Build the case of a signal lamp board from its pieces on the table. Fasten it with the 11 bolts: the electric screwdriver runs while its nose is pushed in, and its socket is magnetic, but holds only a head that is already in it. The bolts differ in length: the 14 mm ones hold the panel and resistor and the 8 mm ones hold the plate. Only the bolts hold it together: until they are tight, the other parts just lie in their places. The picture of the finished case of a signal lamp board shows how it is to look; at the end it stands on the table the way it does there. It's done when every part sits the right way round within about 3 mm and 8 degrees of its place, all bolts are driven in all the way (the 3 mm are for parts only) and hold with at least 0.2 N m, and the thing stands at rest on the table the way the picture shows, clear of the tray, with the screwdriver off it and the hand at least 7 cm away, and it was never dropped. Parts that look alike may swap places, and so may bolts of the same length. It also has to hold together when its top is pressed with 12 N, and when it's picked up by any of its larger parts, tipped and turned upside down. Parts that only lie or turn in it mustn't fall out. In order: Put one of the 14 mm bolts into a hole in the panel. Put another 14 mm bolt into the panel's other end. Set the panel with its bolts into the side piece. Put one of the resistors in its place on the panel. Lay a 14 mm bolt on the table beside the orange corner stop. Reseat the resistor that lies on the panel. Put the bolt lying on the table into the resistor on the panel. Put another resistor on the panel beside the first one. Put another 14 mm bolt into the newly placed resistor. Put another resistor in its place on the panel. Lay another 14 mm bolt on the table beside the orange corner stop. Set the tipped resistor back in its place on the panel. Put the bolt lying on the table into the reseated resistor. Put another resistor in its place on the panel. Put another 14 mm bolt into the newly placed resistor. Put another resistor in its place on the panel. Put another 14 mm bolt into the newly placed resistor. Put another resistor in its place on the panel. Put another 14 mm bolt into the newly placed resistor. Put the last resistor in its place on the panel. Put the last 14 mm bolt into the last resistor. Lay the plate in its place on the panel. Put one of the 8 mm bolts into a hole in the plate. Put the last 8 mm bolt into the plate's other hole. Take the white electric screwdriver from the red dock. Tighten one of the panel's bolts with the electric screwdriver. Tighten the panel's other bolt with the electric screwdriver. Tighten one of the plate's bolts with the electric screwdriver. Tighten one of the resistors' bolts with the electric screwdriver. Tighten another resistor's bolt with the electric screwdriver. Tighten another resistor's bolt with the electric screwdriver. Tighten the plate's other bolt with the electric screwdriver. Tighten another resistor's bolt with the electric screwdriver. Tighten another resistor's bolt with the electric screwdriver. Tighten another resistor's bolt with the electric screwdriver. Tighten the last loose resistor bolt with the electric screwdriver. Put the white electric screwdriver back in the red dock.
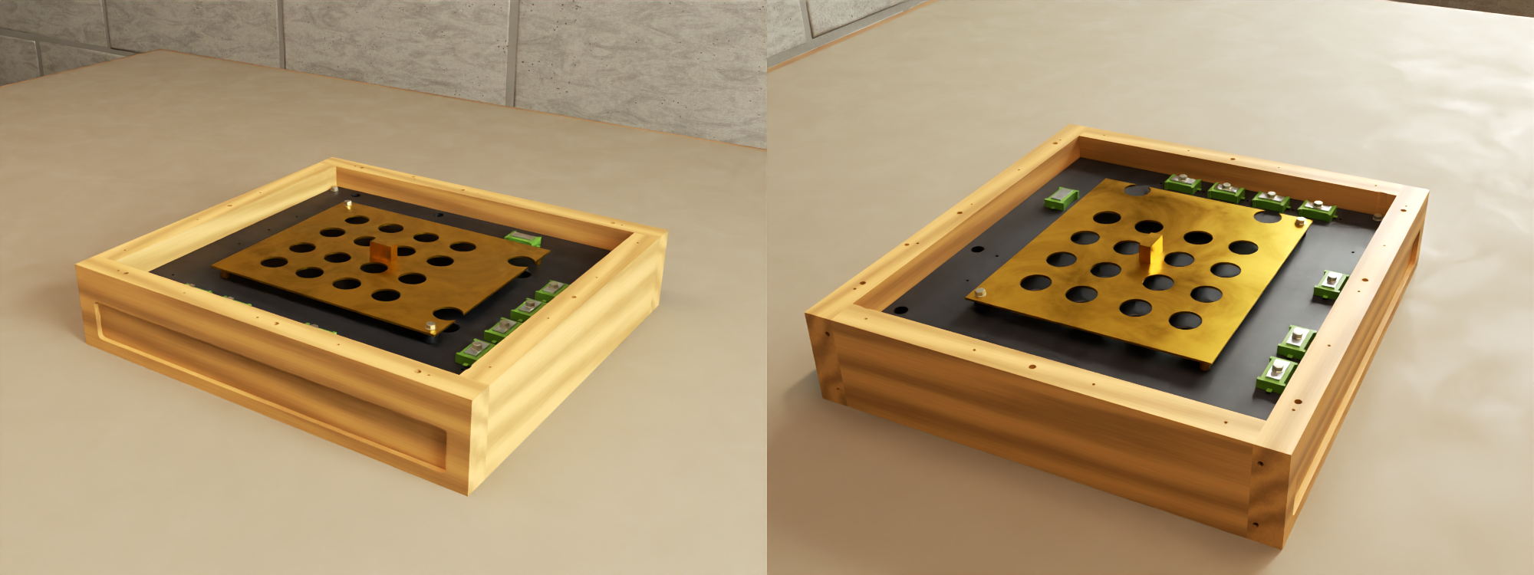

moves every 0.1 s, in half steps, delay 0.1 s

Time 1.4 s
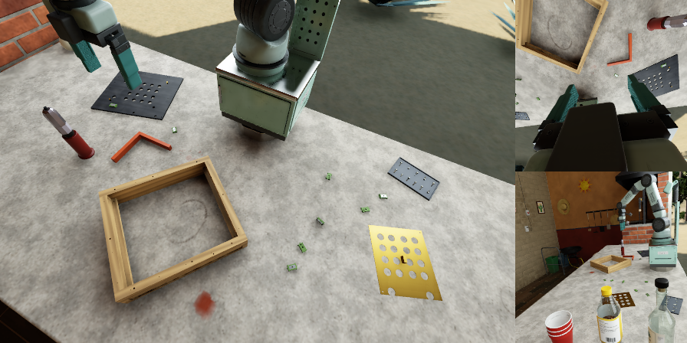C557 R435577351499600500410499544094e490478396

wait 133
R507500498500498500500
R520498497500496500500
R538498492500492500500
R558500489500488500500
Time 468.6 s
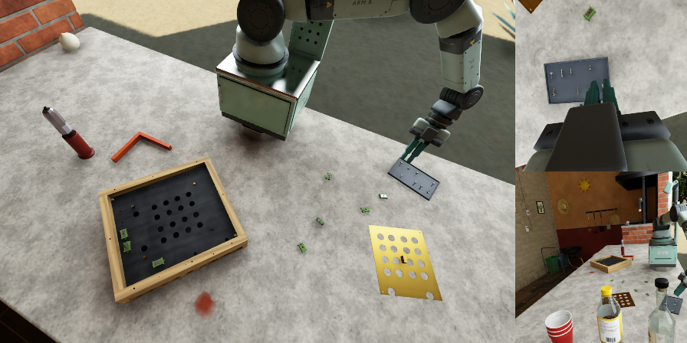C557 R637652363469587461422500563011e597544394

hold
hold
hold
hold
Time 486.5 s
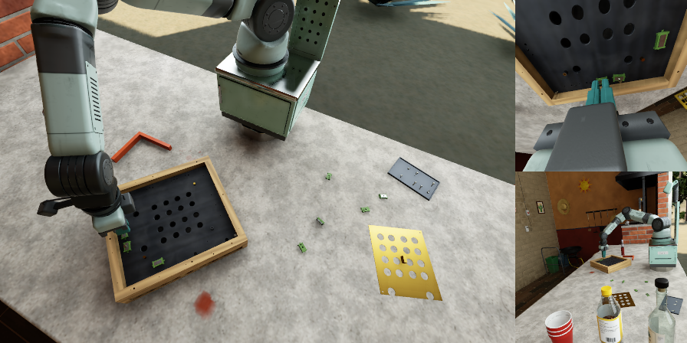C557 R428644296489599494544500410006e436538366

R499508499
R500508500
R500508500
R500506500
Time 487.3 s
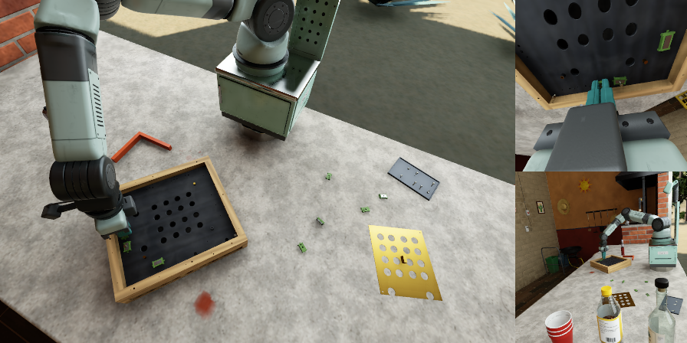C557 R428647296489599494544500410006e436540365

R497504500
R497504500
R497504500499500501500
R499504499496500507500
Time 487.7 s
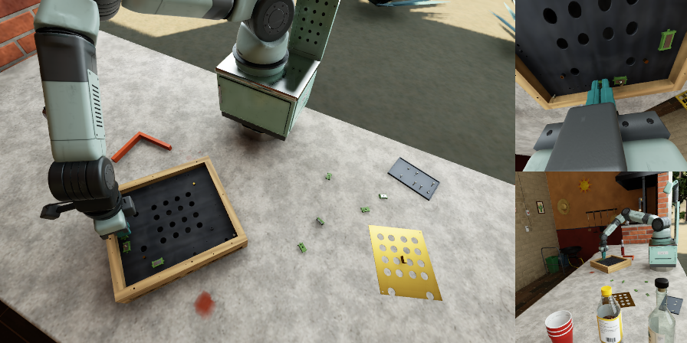C557 R428647296489599494544500410006e436541365

R500504500493500513500
R503502500493500516500
R503502500493500516500
R501502501492500514500
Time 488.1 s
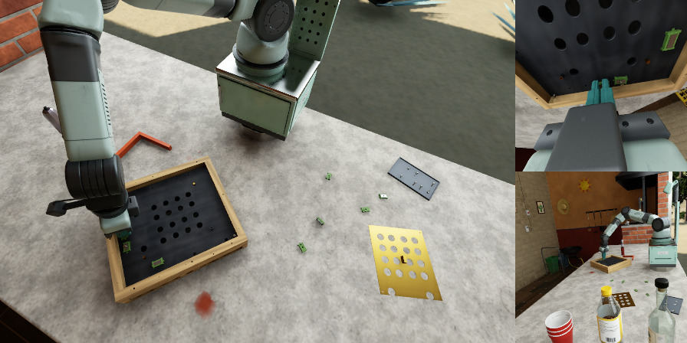C557 R428647296480598490544500410006e438537363

R503504500493500513500
R503504500493500513500
R503504500495500511500
R503504500496500510500
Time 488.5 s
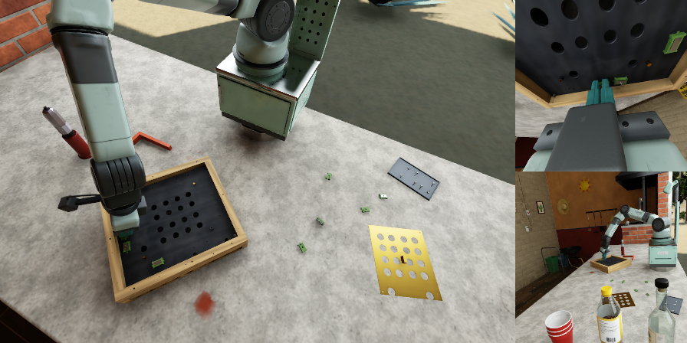C557 R428648296470594485544500410006e443533360

R503504500496500510500
R503504500494498509500
R500500500494500509500
R500500500497500506500
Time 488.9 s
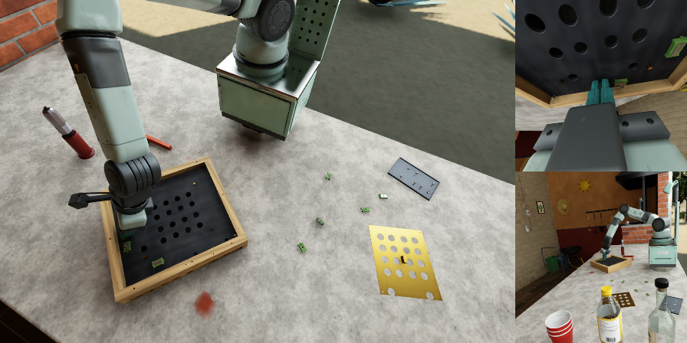C557 R428649296463591481545500410006e445531357

hold
hold
hold
hold
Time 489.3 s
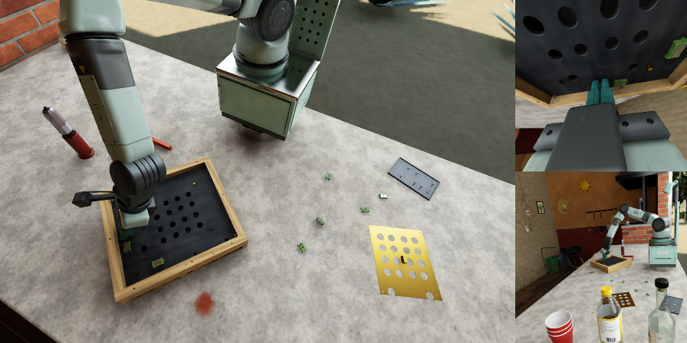C557 R429649296461590480545500410006e446531357

hold
hold
hold
hold
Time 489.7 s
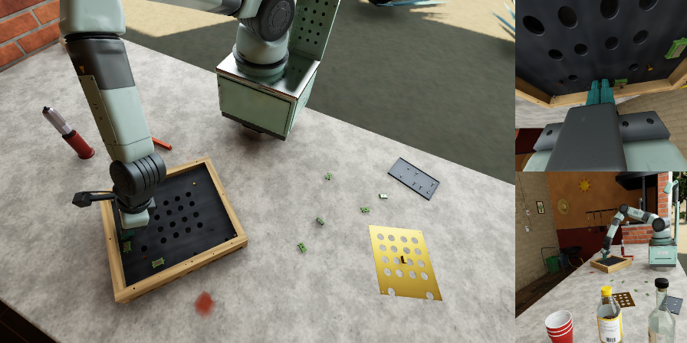C557 R429649296461590480545500410006e446531357

hold
hold
hold
hold
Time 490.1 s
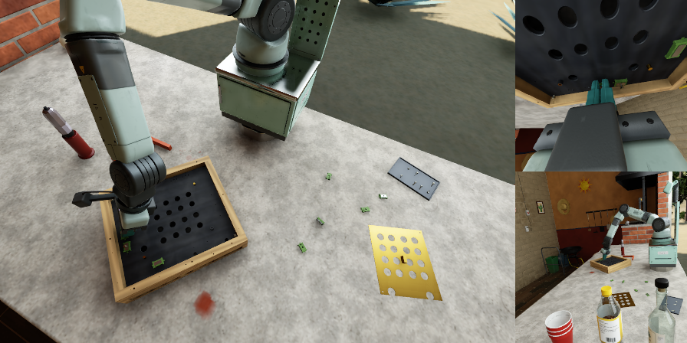C557 R429649296461590480545500410006e446531357

hold
hold
hold
hold
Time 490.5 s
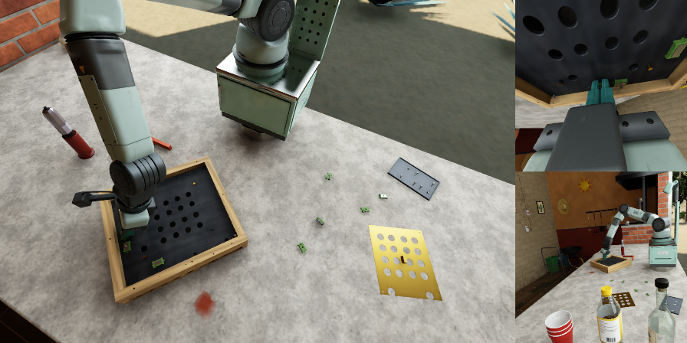C557 R429649296461590480545500410006e446531357

hold
hold
hold
hold
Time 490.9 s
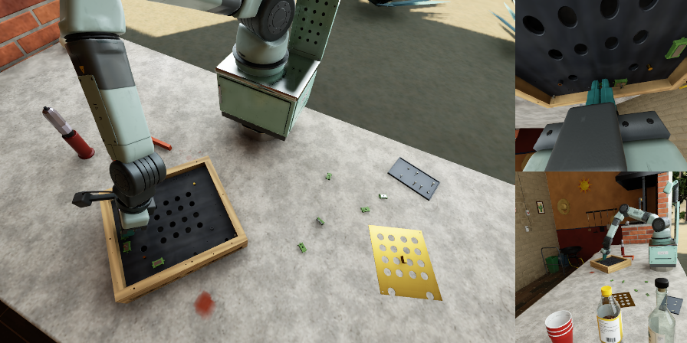C557 R429649296461590480545500410006e446531357

hold
hold
hold
hold
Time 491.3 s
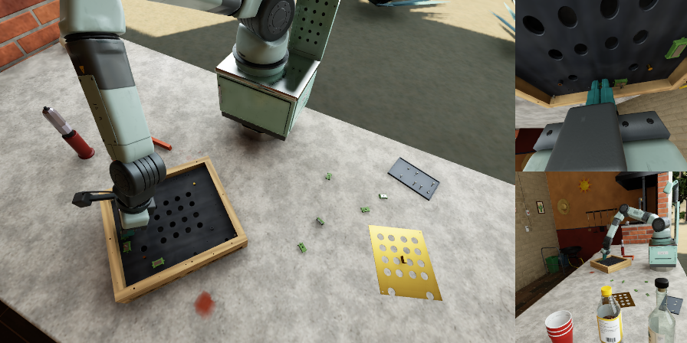C557 R429649296461590480545500410006e446531357

hold
hold
hold
hold
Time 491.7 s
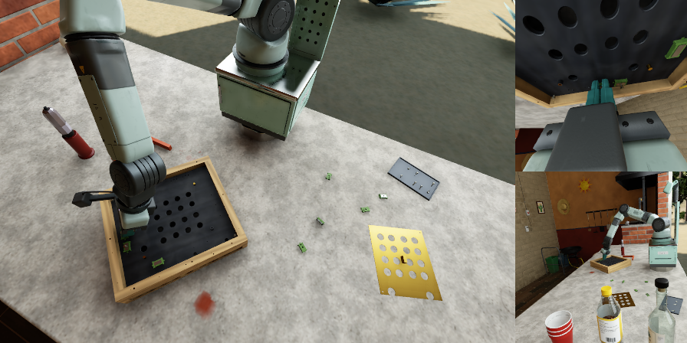C557 R429649296461590480545500410006e446531357

hold
hold
hold
hold
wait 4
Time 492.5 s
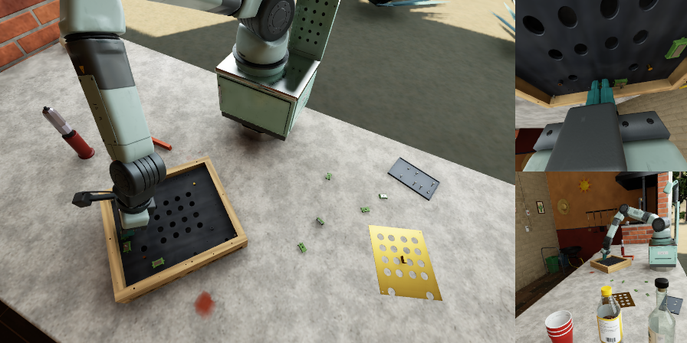C557 R429649296461590480545500410006e446531357

hold
hold
hold
hold
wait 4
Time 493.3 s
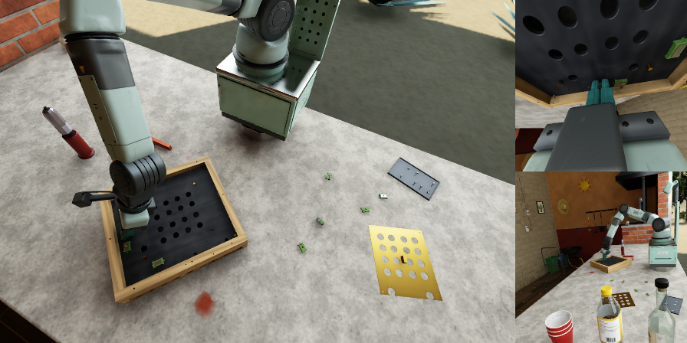C557 R429649296461590480545500410006e446531357

hold
hold
hold
hold
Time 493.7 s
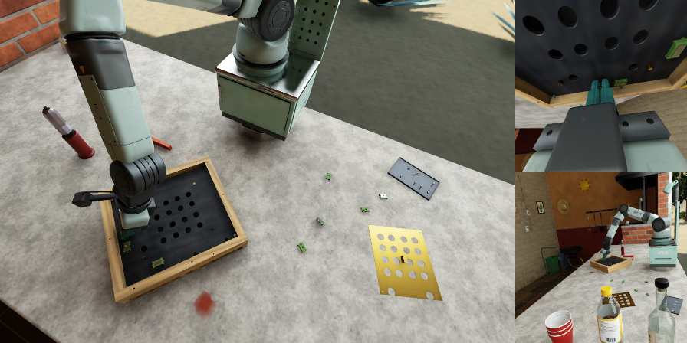C557 R429649296461590480545500410006e446531357

hold
hold
hold
hold
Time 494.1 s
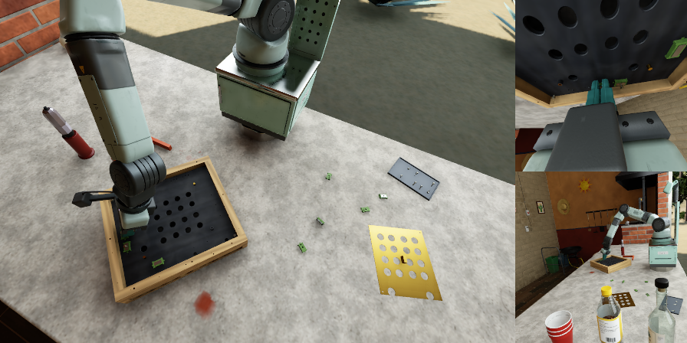C557 R429649296461590480545500410006e446531357

hold
hold
hold
hold
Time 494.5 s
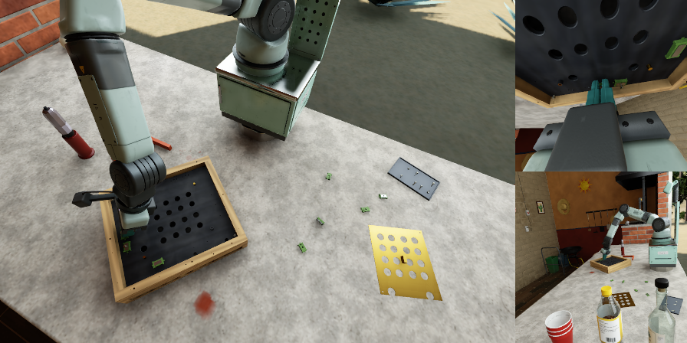C557 R429649296461590480545500410006e446531357

hold
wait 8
R500500500500500500515
R500500500500500500506
hold
